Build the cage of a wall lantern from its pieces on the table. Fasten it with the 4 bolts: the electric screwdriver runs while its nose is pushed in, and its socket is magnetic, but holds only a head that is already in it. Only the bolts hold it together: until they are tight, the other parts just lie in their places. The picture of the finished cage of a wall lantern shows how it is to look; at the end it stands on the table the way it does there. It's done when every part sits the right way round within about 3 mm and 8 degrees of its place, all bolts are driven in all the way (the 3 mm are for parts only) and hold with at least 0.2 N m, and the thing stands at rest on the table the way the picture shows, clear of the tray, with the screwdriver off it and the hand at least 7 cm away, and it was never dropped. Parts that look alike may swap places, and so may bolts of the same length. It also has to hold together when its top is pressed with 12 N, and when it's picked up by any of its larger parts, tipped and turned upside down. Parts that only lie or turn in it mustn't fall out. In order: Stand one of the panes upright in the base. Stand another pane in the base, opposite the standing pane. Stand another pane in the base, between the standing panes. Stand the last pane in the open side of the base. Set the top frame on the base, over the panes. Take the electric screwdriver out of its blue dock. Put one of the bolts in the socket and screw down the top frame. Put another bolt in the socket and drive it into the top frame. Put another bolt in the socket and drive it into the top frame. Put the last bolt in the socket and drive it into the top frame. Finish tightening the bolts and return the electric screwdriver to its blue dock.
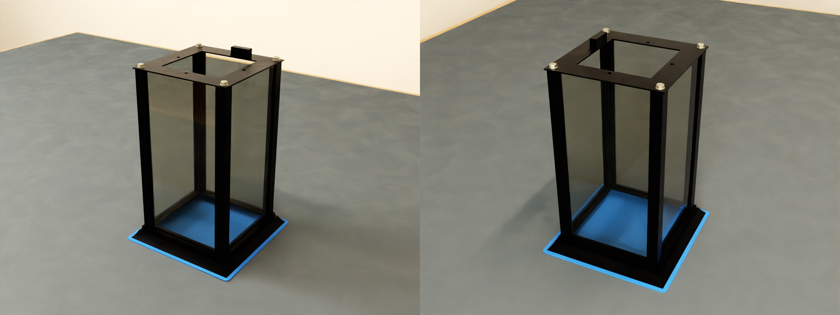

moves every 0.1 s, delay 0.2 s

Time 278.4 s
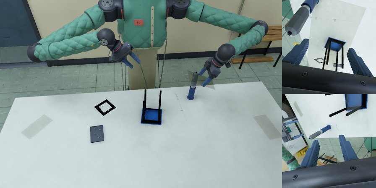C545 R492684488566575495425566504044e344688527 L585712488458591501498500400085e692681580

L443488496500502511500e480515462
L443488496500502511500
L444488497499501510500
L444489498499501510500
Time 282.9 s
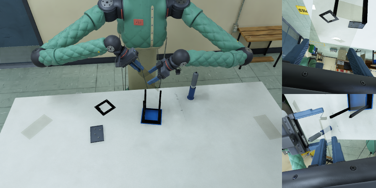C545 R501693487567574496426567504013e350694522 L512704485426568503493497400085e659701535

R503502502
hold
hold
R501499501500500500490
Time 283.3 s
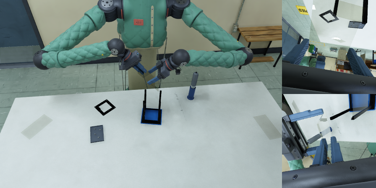C545 R504697487567574495426567504010e353696521 L512704485426568503493497400085e659701535

hold
hold
L500498501
hold
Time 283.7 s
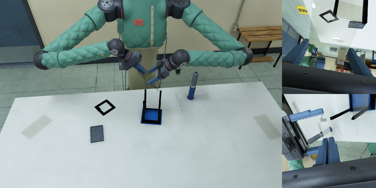C545 R504697486567574495426567504002e353696520 L512704485426568503493498400085e659701535

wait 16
L500498501500500500517
hold
hold
hold
L501499501
L505495501
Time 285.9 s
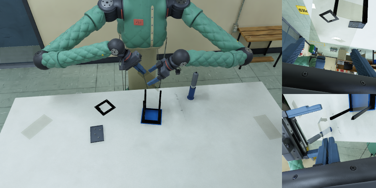C545 R504697487567574495426567504002e353696520 L511704485426568503493498400102e659701535

L510490501
L519482500
L527475499499500500503e515486510
L535469498
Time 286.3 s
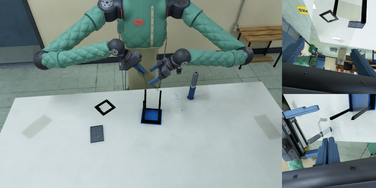C545 R504697486567574495426567504002e353696520 L513702484426568503493498400102e660700536

R501498501 L540467498501499500500
R502497500500500502500 L541475497503498499500
R503497498500499504500 L543486496504496497500
R507495496500497508500 L545500494507493495500
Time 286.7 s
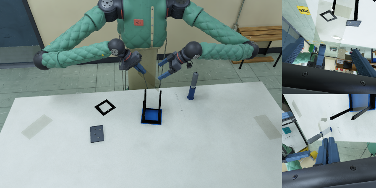C545 R504697487567574495426567504002e353696520 L527691483426568503494497400105e669693542

R510493493499496511500 L546511493509491493500
R512492491499495514500e531481469 L547519492509489492500
R513493490500494516500 L548522491510488492500
R514493489500494516500 L547522492510488492500
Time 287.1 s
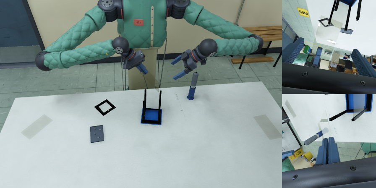C545 R507696484558581497419558501002e360693513 L547690481431572503503507400105e677689552

R515493489500494516500 L548522492510488491500
R515494489501493516500 L547522492509487491500e510493517
R514495490501493516500 L547522492509487491500
R513496490501494515500 L546521493508487492500
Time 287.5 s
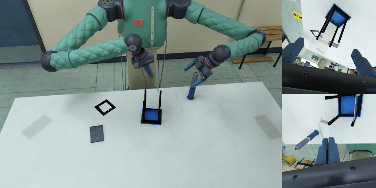C545 R513693479537593502408537493002e375683499 L568700477439580502523520405105e684686563

R513497491502494514500 L545521493508487492500
R513498492502494513500 L546521492507486491500
R511498493501495511500e531477487 L547522490507486491500
R508499494501496509500e523473490 L546521491507486492500
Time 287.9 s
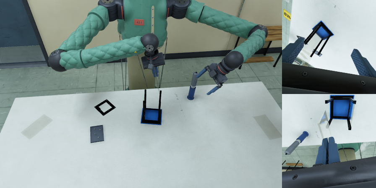C545 R520692474515599508402516485002e392674489 L588710473449586502544528415105e688683572

R506498495501497507500e519477493 L546521492507486492500e503500505
R503499497501498504500e514485495 L546521492506486492500
R502497498500499502500e510485497 L548518491505485491500
R500500501500499501500 L547522492505485491500e500504502
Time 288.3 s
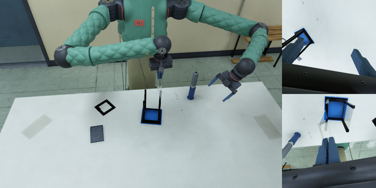C545 R525693471499599511402502479002e402664485 L609720469459591502564531429105e691682577

R499499501 L547523492505485492500
R499498500500500500500 L547522491505485492500
L547520491504485492500
L547522492503484491500
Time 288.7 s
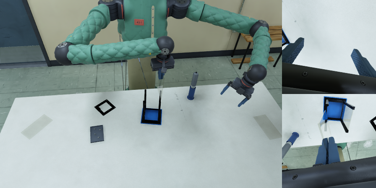C545 R526693470497599511403500477002e404660485 L630730465469595502581527448105e692681581

L547522492503484491500
L547521492503484492500
L547521491502484492500
L548521491502484492500
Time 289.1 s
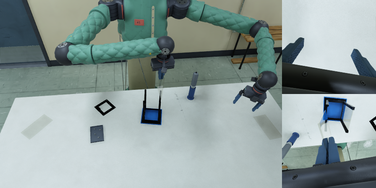C545 R526692470497599511403499477002e404660485 L650739460480598501594519471105e693681582

L548520491501485492500e495505486
Re504499499 L547520490501484492500
L545519490500484492500e493507483
L542519492500485492500
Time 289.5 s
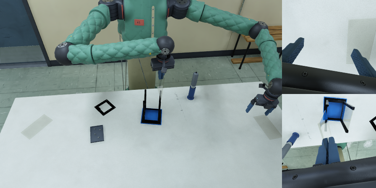C545 R526692470497599511403499477002e404660485 L671749456490600502599510494105e692682581

L536514494500488493500
L525512496500491495500
R499498501 L515506497499495497500
L506502499499498498500
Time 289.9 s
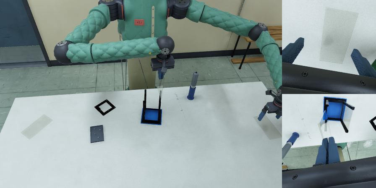C545 R526692470497599511403499477002e403658485 L689758452500600502599500516105e691684577

hold
hold
hold
hold
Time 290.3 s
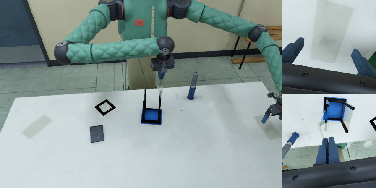C545 R526692470497599511403499477002e403658485 L694760451503600501598497520105e690685577

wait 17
R498500501
R498501501
R498503500
R498504500
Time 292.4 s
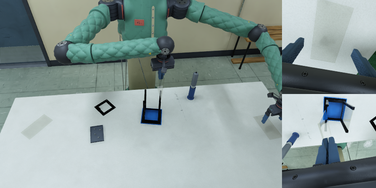C545 R526693470497599511403499477002e403658485 L694760451503600501598497520105e690685577

R498505500
R499505500
R499505500501500500500
R498503500
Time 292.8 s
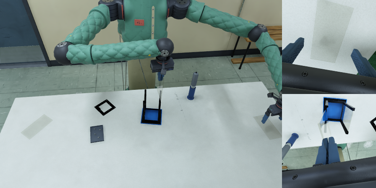C545 R525695470497599511403499477002e403659485 L694760451503600501598497520105e690685577

R498501499
R498499498
R498498498500501500500
R498498498
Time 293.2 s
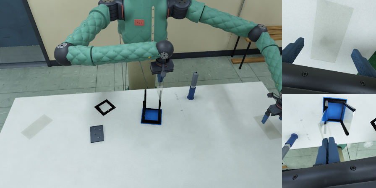C545 R525697469497599512403500477002e403661485 L694760451503600501598497520105e690685577

R498499499498502500500
R498499500498503499500
R498498500499506499500
R499498500499509499500
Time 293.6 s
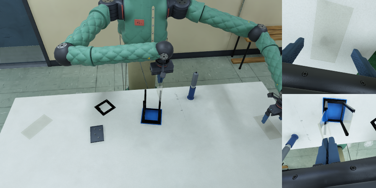C545 R525697468497599512402500479002e402661485 L694760451503600501598497520105e690685577

R500498500499512499500
R501499500499514499500
R501499500499514498500
R501499500498513498500
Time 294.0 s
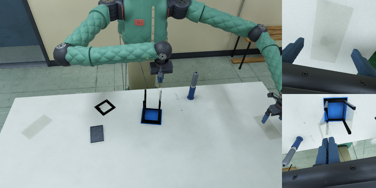C545 R525697468501599513400502491002e401662486 L694760451503600501598497520105e690685577

R500500501497509499500
R500500502496505500500
R499501502496503500500
R499501502496501500500
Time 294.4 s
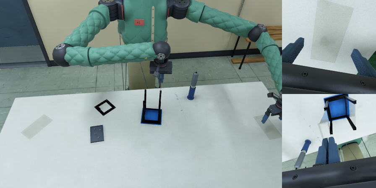C545 R526697469506599512400505508002e400663486 L694760451503600501598497520105e690685576

R499501502496500500500
R499500501496500501500
R499501501
R498501500497499501500
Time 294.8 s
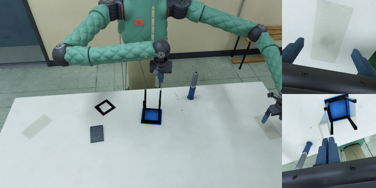C545 R526698470506599508401505510002e399663486 L694760451503600501598497520105e690685576

R498502500
R498502500498498501500
hold
hold
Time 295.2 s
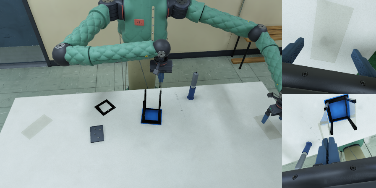C545 R526698470505600507401505509002e399662486 L694760451503600501598497520105e690685576

R499501501497500501500
R500500501497500502500
R501500501497500502500
R501500502497501502500
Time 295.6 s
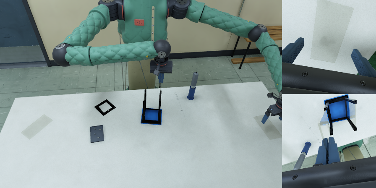C545 R526698470505600507400504508002e400662486 L694760451503600501598497520105e690685576

R501499502497501502500
R500499501
hold
hold
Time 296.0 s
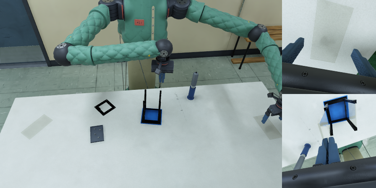C545 R527699471502600505400501509002e402661485 L694760451503600501598497520105e690685576

hold
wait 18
R499499501
R499500502498500501500
R500502503497500501500
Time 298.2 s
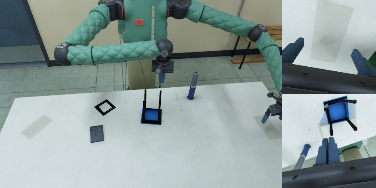C545 R527699471501600505400501509002e402661485 L694760451503600501598497520105e690685576

R500504503497500501500
R499507502
R499512502498500500500
R499520502
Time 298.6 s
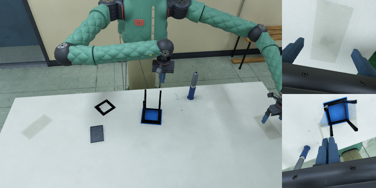C545 R528701472500600502400500508002e403661485 L694760451503600501598497520105e690685576

R499525501
R499533500
R499538500
R499539500
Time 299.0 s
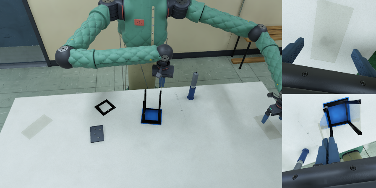C545 R528710472500600500400500508002e402665485 L694760451503600501598497520105e690685576

R498540501499500500500
R498539501
R499535500
R499526500
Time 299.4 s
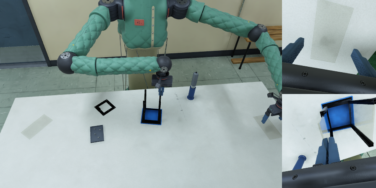C545 R528728472500600500400500508002e402675486 L694760451503600501598497520105e690685576

R499517500499501501500
R499511500
R499506500499500500500
R498503500
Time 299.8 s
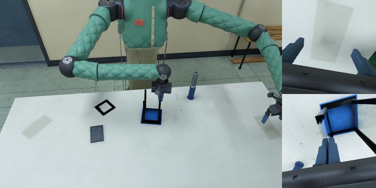C545 R528739472499600500400499509002e402682487 L694760451503600501598497520105e690685576

R498501500
hold
hold
hold
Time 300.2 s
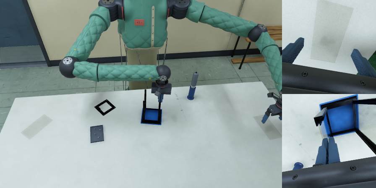C545 R528740472499600500400499509002e402684487 L694760451503600501598497520105e690685576

hold
Re509554509
hold
R498501501
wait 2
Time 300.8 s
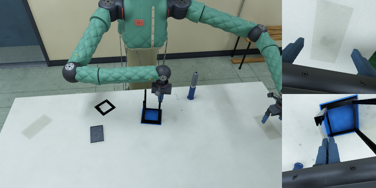C545 R528740472499600500400499509002e403696489 L694760451503600501598497520105e690685576

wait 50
R499501500500500500516
hold
hold
hold
hold
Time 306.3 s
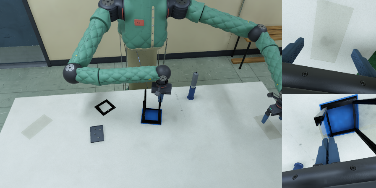C545 R528740472499600500400499509003e403697490 L694760451503600501598497520105e690685576

R499493502499500500500
R498487502
R499476501
R499466501500500500504
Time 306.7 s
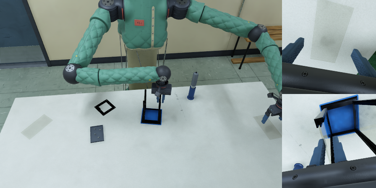C545 R528741472499600500400499509018e403697489 L694760451503600501598497520105e690685577

R499456500
R498451500501500500505e507476493
R495451501502498498500
R490453501502495495506
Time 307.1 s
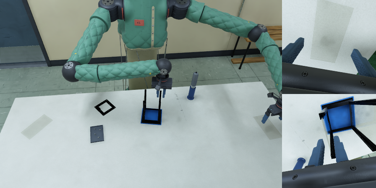C545 R527727472499600499400499509022e404691488 L694760451503600501598497520105e690685577

R480461501504492491500
R472467500506489488506 L499497501500499500503
R466474500507486485500 L498503500
R464476500506484483505 L499511500500500500495
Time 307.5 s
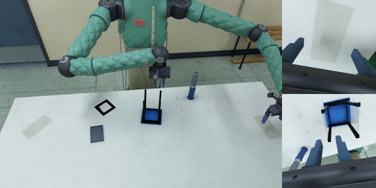C545 R523708471506600503400506502030e398683489 L694760451503600501598497520105e690685576

R463477500506484482500 L498521500
R464477501505485481503 L499526501
R464476501504486480500 L499525501
R465477501503486481500 L499516501
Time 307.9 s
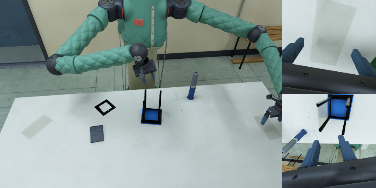C545 R509698471528595516406530482041e379687498 L693765451503600501598497521100e689687575

R468479500502488483500 L499510501
R472482500502490485500 L499506501
R479487500502493489500 L499502501
R485490501501495492500e492505507 L500500501500499500472
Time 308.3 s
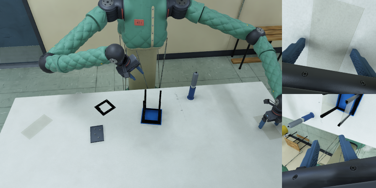C545 R495688471549583527424556466044e364693510 L693774451503600501598497521100e688690574

R491493501500497495500 L500499501
R494496501500498497500
hold
hold
